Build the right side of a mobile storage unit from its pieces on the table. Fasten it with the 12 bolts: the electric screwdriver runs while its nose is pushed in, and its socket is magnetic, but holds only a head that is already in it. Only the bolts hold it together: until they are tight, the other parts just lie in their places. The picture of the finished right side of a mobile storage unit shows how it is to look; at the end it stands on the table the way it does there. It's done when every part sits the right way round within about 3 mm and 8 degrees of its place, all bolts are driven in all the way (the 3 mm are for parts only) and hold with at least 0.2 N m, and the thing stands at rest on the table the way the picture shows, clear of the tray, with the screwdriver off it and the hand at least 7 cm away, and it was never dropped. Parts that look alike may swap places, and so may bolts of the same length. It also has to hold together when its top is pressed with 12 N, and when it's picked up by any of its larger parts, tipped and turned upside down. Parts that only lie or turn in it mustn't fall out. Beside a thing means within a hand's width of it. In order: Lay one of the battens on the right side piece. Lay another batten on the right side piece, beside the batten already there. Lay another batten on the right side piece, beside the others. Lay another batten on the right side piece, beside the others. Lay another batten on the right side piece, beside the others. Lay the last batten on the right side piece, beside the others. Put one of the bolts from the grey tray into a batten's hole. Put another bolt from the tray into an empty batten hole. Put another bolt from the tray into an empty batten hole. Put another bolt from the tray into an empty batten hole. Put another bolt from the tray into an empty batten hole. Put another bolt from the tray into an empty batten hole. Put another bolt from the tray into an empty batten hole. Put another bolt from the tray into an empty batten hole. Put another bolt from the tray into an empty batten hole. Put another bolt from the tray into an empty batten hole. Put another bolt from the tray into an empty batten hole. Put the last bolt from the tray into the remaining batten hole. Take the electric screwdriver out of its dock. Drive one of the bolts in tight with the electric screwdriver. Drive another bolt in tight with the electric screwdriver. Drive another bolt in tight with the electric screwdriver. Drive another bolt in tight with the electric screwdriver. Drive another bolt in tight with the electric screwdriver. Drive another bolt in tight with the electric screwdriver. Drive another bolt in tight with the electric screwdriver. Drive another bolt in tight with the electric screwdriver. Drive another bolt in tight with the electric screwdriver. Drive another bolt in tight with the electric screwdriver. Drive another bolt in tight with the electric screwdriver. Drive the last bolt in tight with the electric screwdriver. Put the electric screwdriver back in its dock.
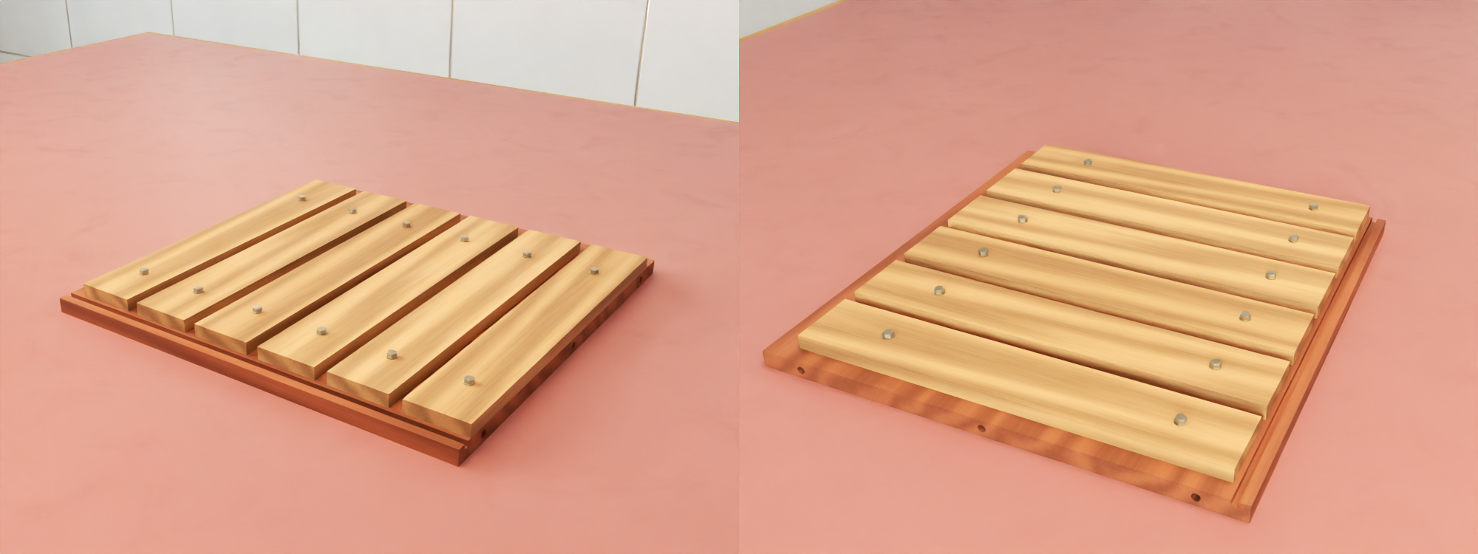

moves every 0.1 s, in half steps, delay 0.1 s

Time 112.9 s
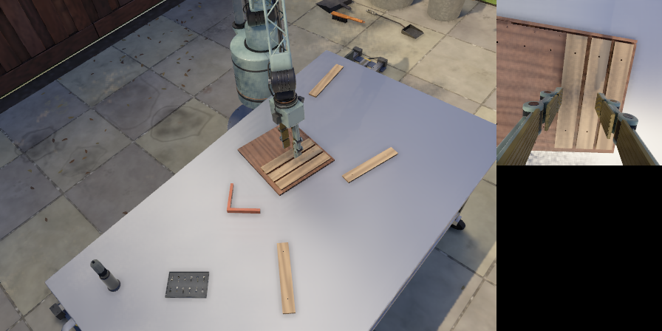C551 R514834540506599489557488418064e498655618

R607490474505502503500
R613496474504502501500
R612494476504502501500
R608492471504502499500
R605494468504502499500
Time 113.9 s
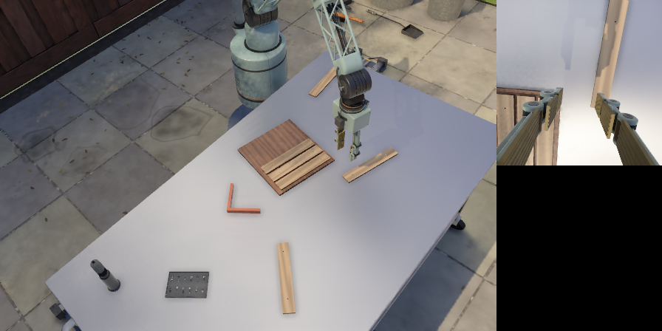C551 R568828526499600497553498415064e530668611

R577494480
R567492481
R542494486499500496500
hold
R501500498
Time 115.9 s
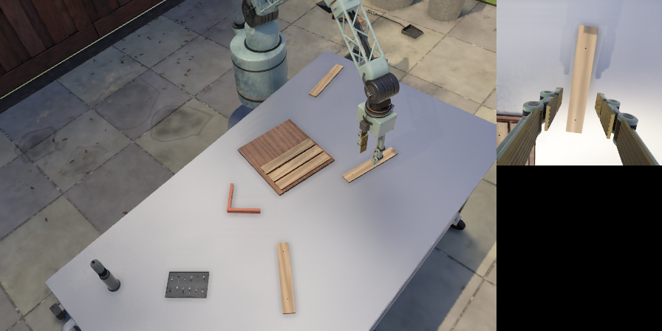C551 R589833524500600498553499415064e544678607

R513554509
R503540503
R500530500
R499514498
hold
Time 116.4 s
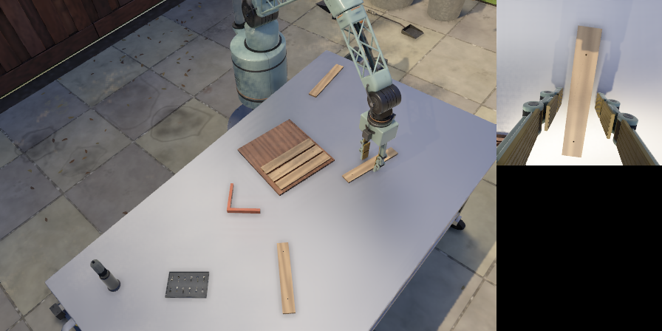C551 R592846525499600499553499415064e548685604

R500500500
R500500500500500500461
hold
R500500500
hold
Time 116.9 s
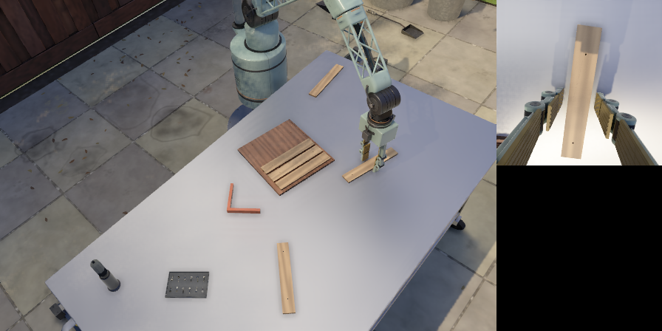C551 R592847525500600499553499415053e548685603

hold
hold
hold
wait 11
R500496500
R498478499500506500500
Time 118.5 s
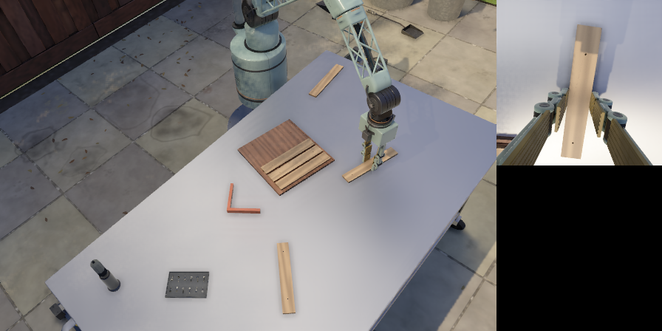C551 R592847525500600498553499415041e548685603

R494458500499514498500
R484448502501524498500
R473456508501534498500
R464470512504538499500
R456478515504538499500
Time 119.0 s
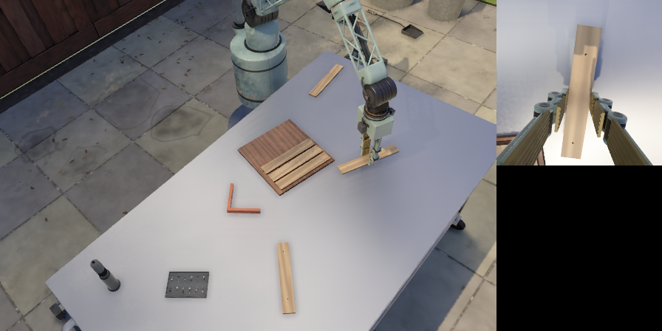C551 R588837526501600498534498406041e544679607

R454484515504538499500
R454490515504538499500
R458494514502538501500
R456498513502540501500
R456498513502540499500
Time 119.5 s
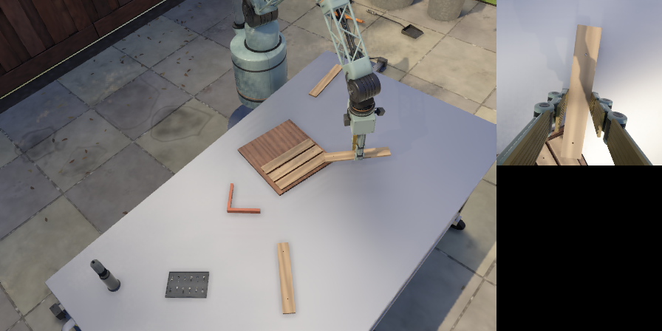C551 R578834529502600499500499400041e536672610

R455498511502538499500
R458500512502538499500
R460500512502538499500
R460498513502538499500
R460498513504538499500
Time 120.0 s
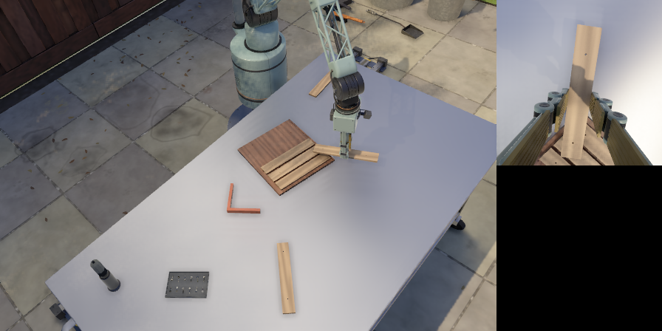C551 R567834531504600499465500406041e529667611

R460500512504538499500
R462500511502538499500
R463502510502538501500
R463500509502538501500
R463498510502538499500
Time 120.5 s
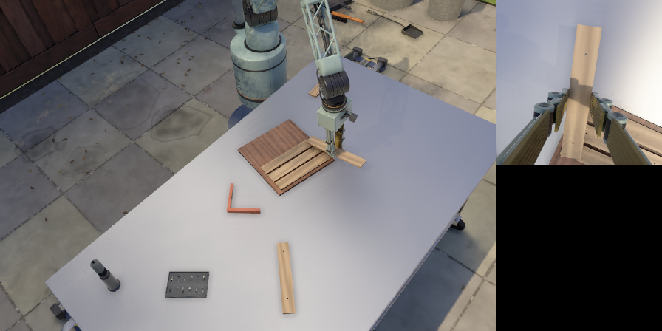C551 R557834533505600499435503424041e523664613

R462494511502538499500
R460496513502538499500
R462500511502538499500
R463500515502540499500
R465498514502540499500
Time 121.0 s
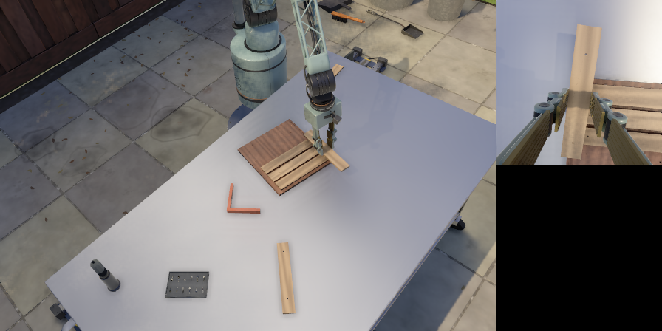C551 R546834536506600498413505451041e517660615

R464498512502538499500
R462498513502538499500
R462500513502538499500
R462502513502538499500
R462500513502538499500
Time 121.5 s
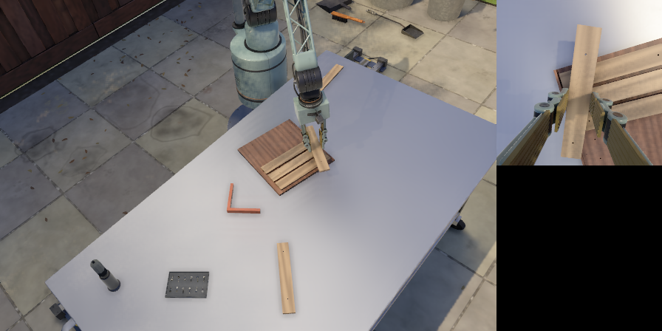C551 R536834538507600497401507485041e511657617

R462498513502538499500
R460498513502538499500
R460498513502538501500
R460498512502538501500
R460496512502538499500
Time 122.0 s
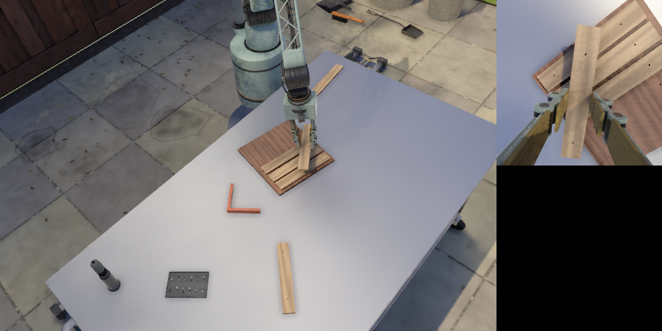C551 R525833541507600495402508519041e505654620

R460498512502540499500
R462498511502540499500
R458502512502538499500
R452502514502538499500
R452502516502538499500
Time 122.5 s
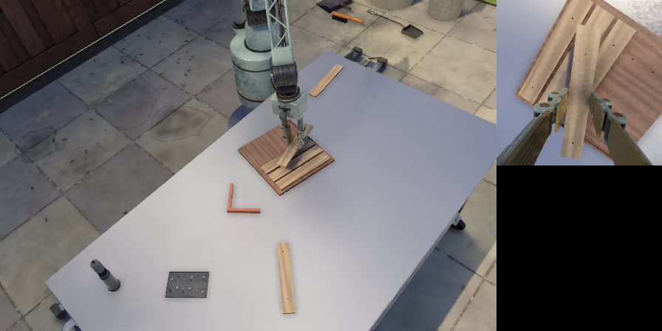C551 R514833545507600494415509552041e499652622

R451504516502538499500
R451508518502538501500
R451512518502538501500
R463524515502528501500
R473532508502518501500
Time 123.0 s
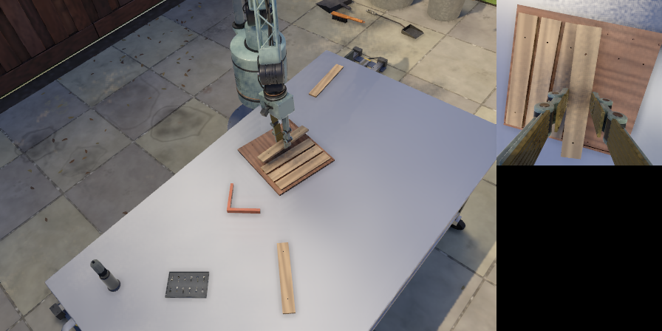C551 R500836549507600493438510578041e493650623

R487526504501508502500
hold
hold
hold
hold
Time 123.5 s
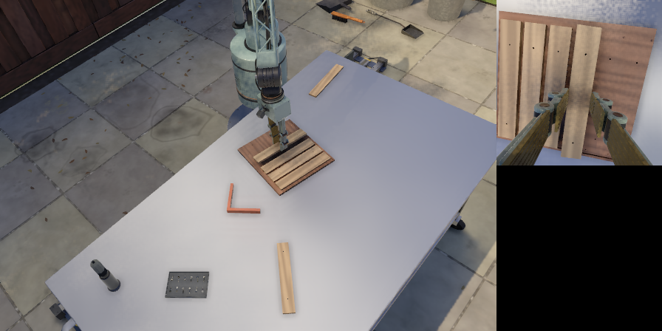C551 R498840550506600493442509581041e491652621

hold
R499500498499502498500
hold
R500500500
hold
hold
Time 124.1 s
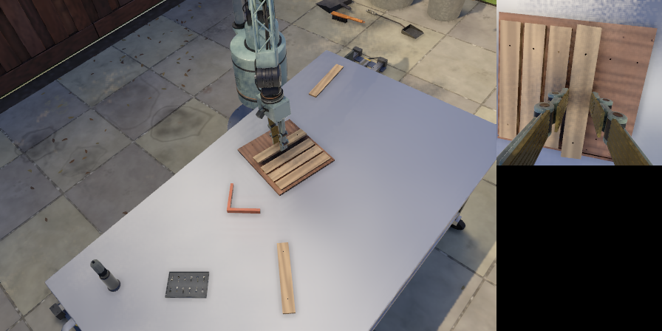C551 R498840550506600493443510582041e491652621

hold
R502506499
R505516496
R505522496
R503520497
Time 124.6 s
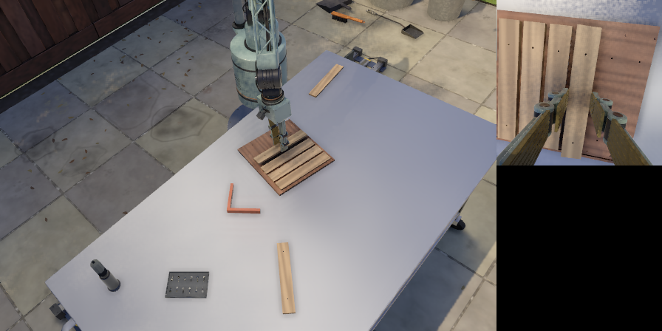C551 R498842550506600493443509582041e491653620

R499512498
hold
R500502500
hold
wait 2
R502502499500498500500
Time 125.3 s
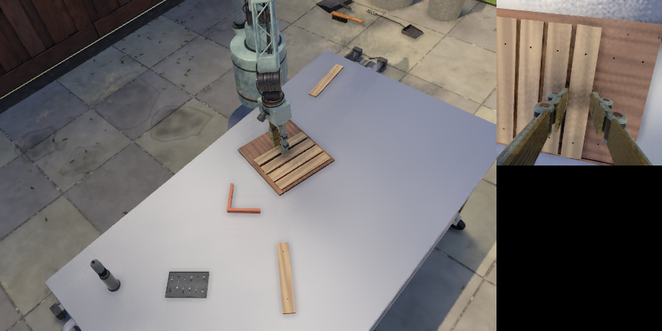C551 R498844549506600493443509582041e492655617

hold
hold
hold
hold
hold
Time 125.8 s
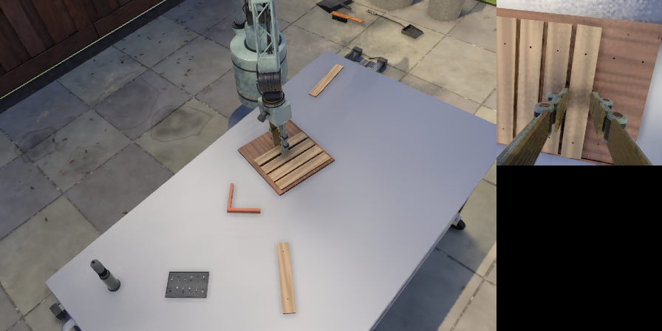C551 R498844549506600493443509582041e492655617

hold
R500502500
R499502502
R499502502500498500515
R499502502500500500509
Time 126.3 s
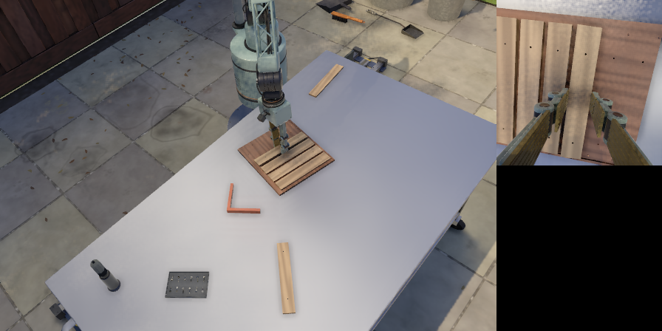C551 R498844549506600493443509582041e492655617

hold
hold
hold
hold
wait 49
R500492500
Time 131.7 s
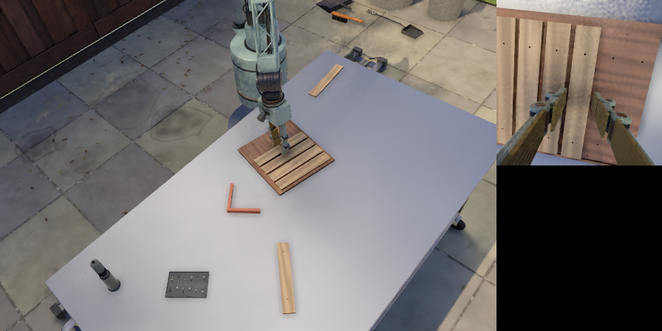C551 R498844550506600493443509582050e492655617

R500474500
R501448502
R501422502
R501406502
R500396500
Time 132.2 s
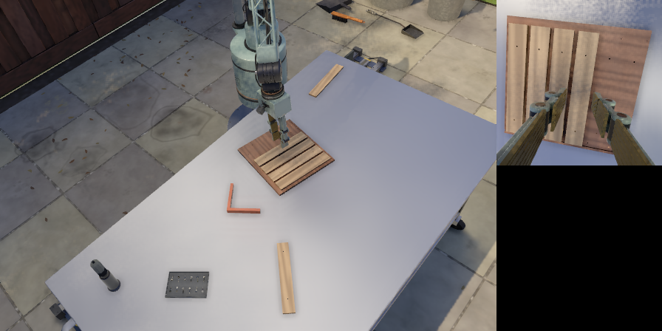C551 R498832550506600492443510582050e491649625

R500394500
R502392499
R504394499
R501400496502498499500
R499408496
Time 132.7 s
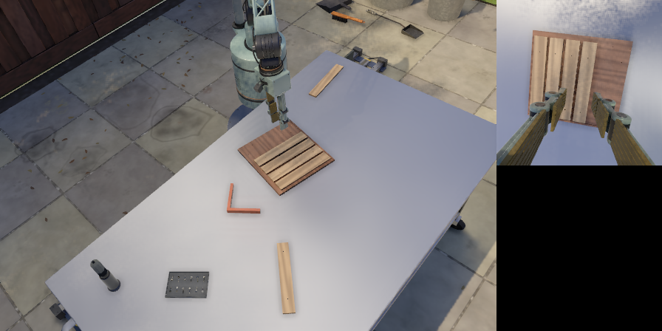C551 R499804550506600492443510582050e491638644

R499418496
R499436498
R499468498
hold
hold
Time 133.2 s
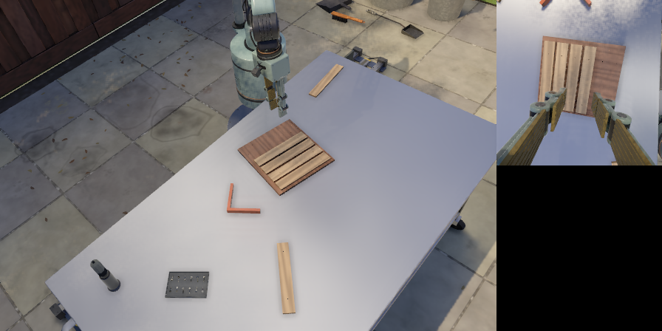C551 R498788549506600493443510581050e490633655

R500500500
hold
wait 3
B499499500
B496497500
B491495500
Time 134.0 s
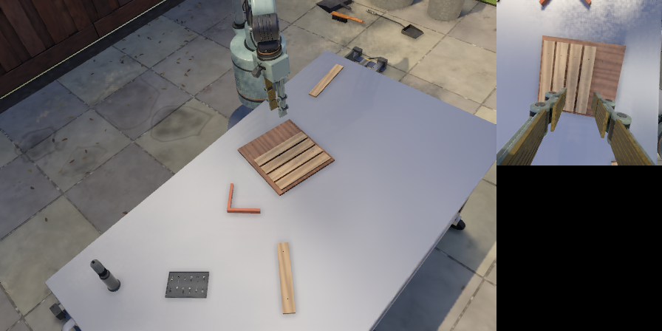C551 R498789549506600493443509581050e490633654

B485493500
B480491500
B475488500
B470486500
B465484499
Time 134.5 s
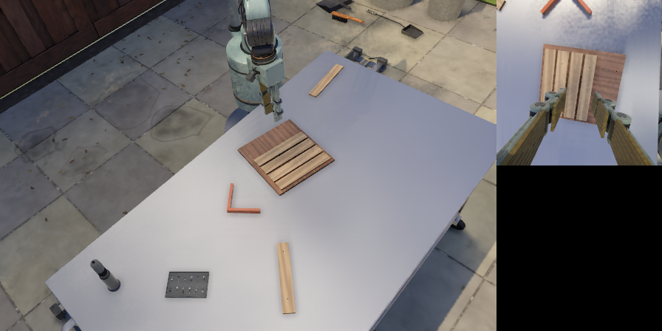C551 R492789543506600493443509581050e484633648

B461481499
B457479500
B453477500
R500500500 B449476500
B445474499
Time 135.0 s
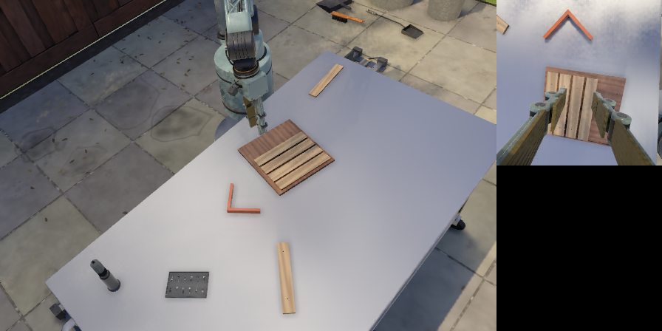C551 R476788526506600493443509581050e468633631

B442472499
B440471499
B437470500
B435469500
B432467500
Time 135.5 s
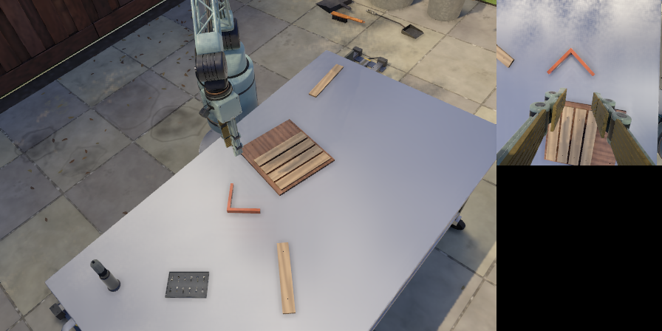C551 R453789502506600493443509582050e444633607

B431467499
B430466499
B430466499
B430466500
B430466500
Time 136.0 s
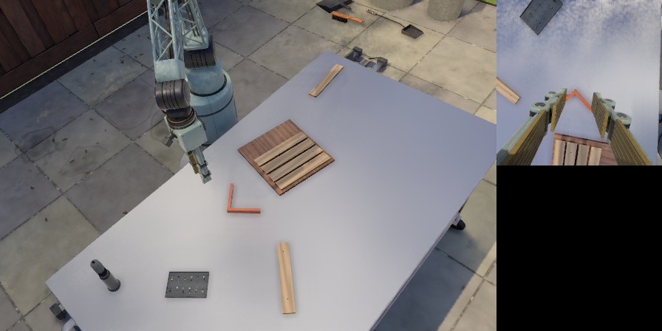C551 R425789473506600493443509582050e417633579

B430466499
B430466499
B431467499
B433468500
B435468500
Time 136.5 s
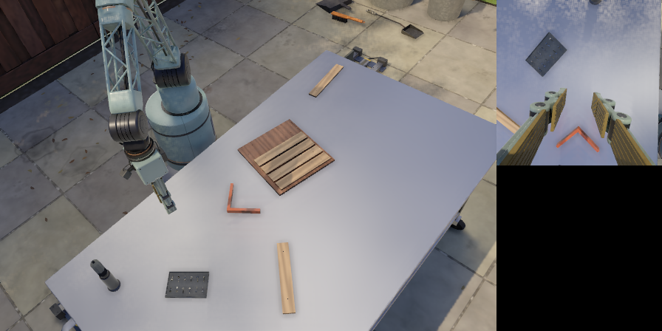C551 R397789445506600493443509582050e389633550

B438469500
B440471499
B443473499
B446474499
B450475500
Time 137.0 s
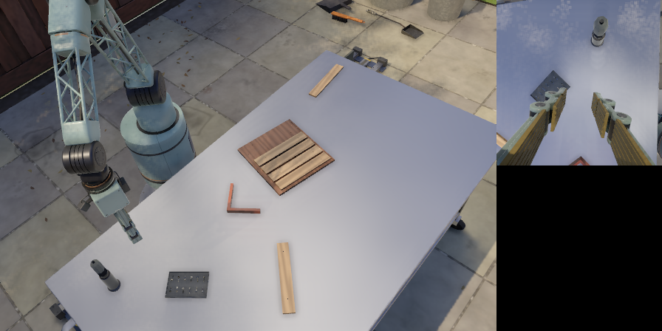C551 R372789419506600493443509582050e364633524

B454477500
B458479500
B462481500
B466484500
B471486500
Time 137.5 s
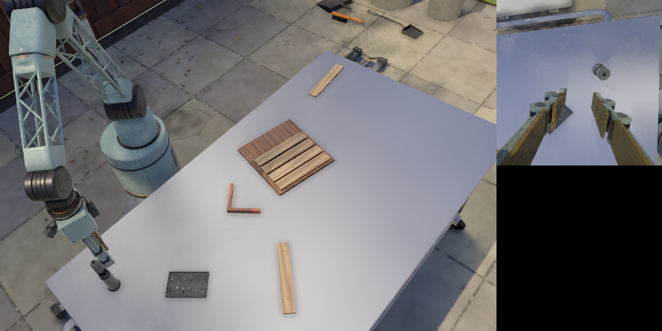C551 R354789400506600493443509582050e346633505

B476488499
B481491499
B486494500
B492496500
hold
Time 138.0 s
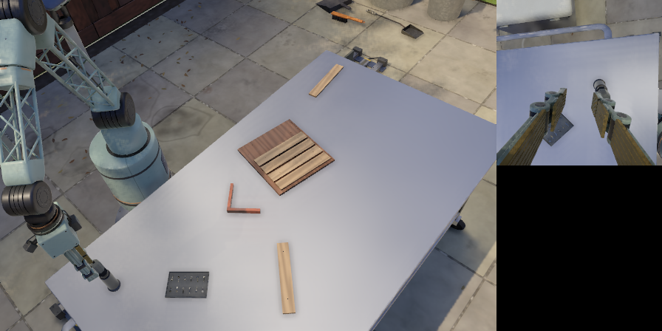C551 R344789391506600493443509582050e337633496

hold
hold
hold
hold
hold
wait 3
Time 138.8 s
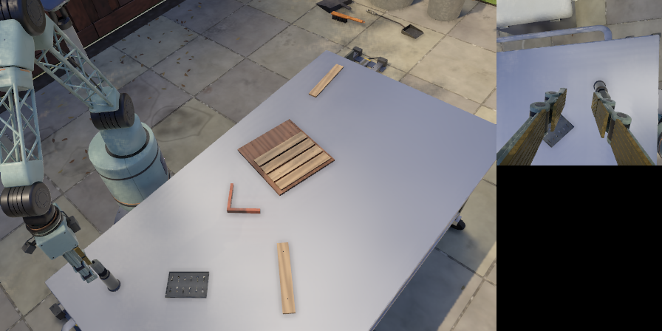C551 R344789391506600493444509582050e337633495

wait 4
R502500499500500500514
R519504501
R543510504500496500500
R571516509501492502500
R589518512501488502500
R598520514501484502500
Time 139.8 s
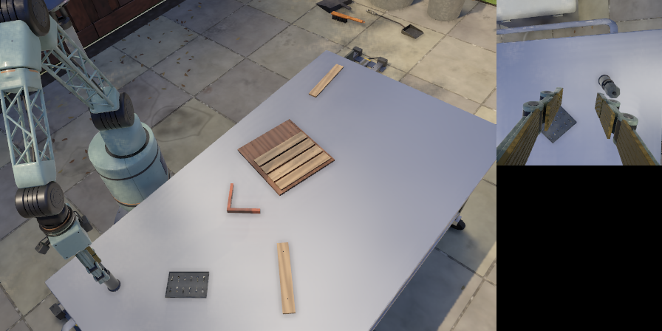C551 R354791392505600494441508580064e340633495

R600522515500482500500
R606526515501480498500
R611528516501478498500
R608530515502478499500
R606528515502478499500
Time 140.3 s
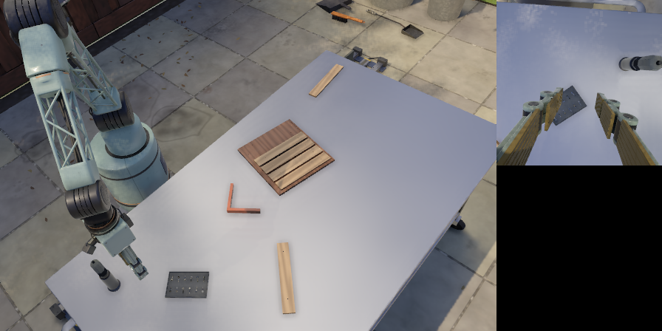C551 R382797395504600495428506569064e352636491

R604528516501478498500
R604526520501476498500
R605526518501476498500
R608530513501476498500
R607528511501474498500
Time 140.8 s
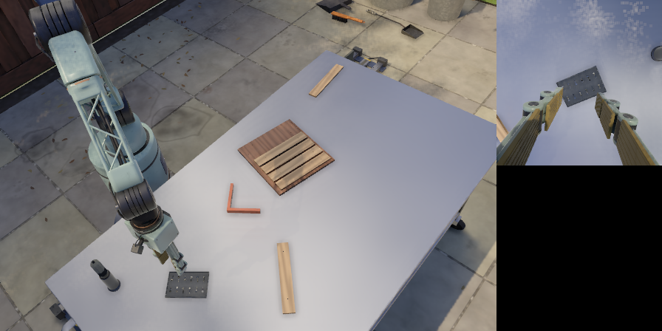C551 R409804399502600497415503553064e367640487

R604524514501474498500
R602524514501476498500
R602528516501476498500
R605530518501476498500
R607530517501476498500
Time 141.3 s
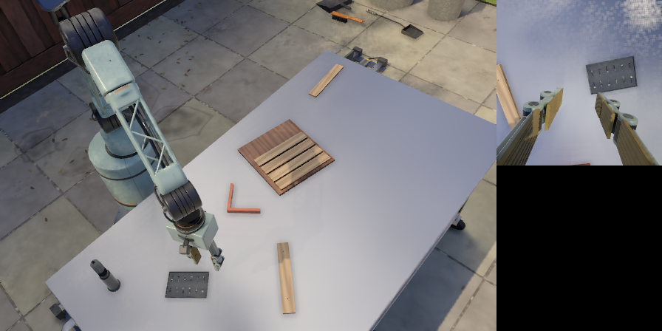C551 R437811403501600499406501533064e383648483

R609528517502476499500
R611530516500476500500
R609526519499478498500
R609522519501478498500
R607522517501480498500
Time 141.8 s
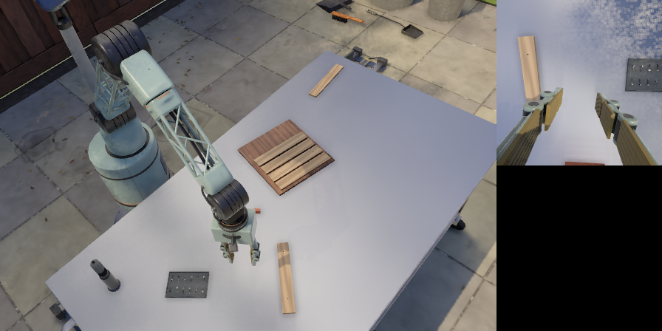C551 R465818408498600500401498513064e402657481

R602528516501480498500
R596528514501482496500
R586526511501486496500
R575520508499490496500
R564514507499492496500
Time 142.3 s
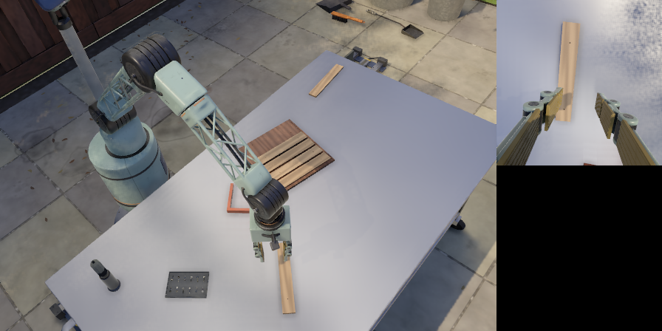C551 R490825411497600501400497497064e419669479

R539508505
R516504499
R502500499
hold
hold
